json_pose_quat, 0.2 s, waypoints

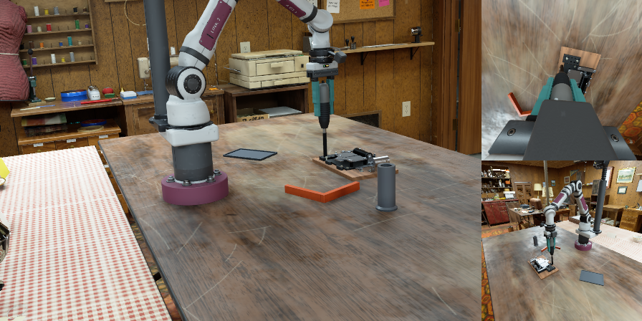R 407 73 161, 0 -2 -100, 99 11 0, 32. Camera -315 -1402 450, 29 92 -25, 95 -32 -7
{"arm": {"position": [0.407, 0.073, 0.161], "rotation": [0.005, 0.666, 0.746, -0.006], "gripper": 0.032}}

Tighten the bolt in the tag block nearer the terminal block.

{"arm": {"position": [0.407, 0.076, 0.167], "gripper": 0.000}}
